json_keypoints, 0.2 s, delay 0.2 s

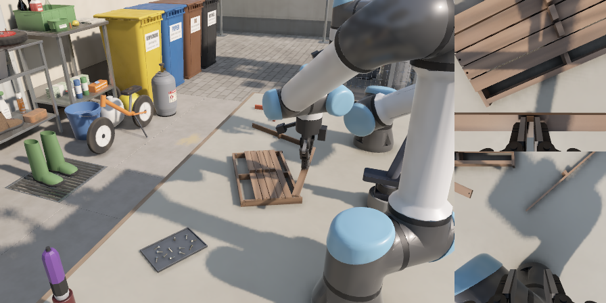R 219 -330 1023, -1 0 -100, 45 -89 0, 30. L 246 -1 868, -1 0 -100, 4 -100 0, 7. Camera 72 1046 1454, 34 -82 -47, -93 -38 -2
{"right": {"points": [220.2, -330.7, 1143.0, 208.3, -308.1, 1023.2, 230.6, -352.8, 1022.9]}, "left": {"points": [247.4, -1.3, 988.4, 247.0, -14.5, 868.4, 245.9, 12.3, 868.5]}}

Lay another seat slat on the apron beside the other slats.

{"right": {"points": [220.3, -330.8, 1143.0, 208.4, -308.1, 1023.1, 230.7, -352.9, 1022.9]}, "left": {"points": [337.4, 0.7, 1000.3, 340.2, -8.6, 880.2, 335.5, 10.8, 880.3]}}
